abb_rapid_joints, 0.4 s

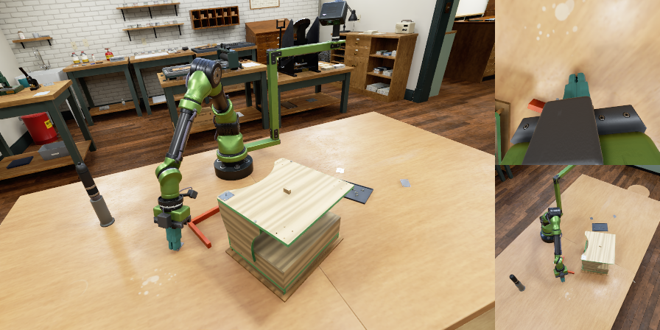R joints 24 35 -21 110 23 28 -33, 348 -298 777, 20 -16 -97, -65 -76 0, 3. Camera 957 -238 1350, -83 26 -50, 35 93 -9
MoveAbsJ [23.5,35.3,-21.2,109.9,22.7,28.1,-32.5], vmax, fine, tool0;
g_MoveTo 3.2;

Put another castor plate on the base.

MoveAbsJ [22.5,34.0,-22.4,109.9,21.4,29.7,-31.8], vmax, fine, tool0;
g_MoveTo 0.2;
